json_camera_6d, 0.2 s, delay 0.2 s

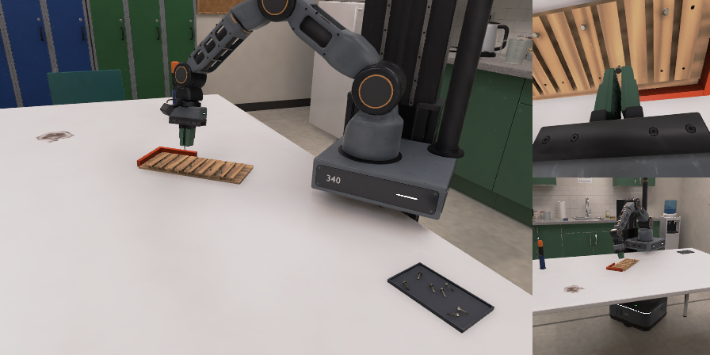R -233 -106 1179, -9 98 20, -97 -13 22, 6. Base. Camera 469, 3 -91 -41
{"arm": {"position": [-0.233, -0.106, 1.179], "rotation": [-0.237, 0.176, -0.955, -0.967, -0.133, 0.216], "gripper": 0.006}, "base": [0.000, 0.000, 0.000]}

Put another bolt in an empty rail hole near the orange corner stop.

{"arm": {"position": [-0.275, -0.122, 1.219], "rotation": [-0.248, 0.066, -0.966, -0.960, -0.147, 0.237], "gripper": 0.000}, "base": [0.000, 0.000, 0.000]}
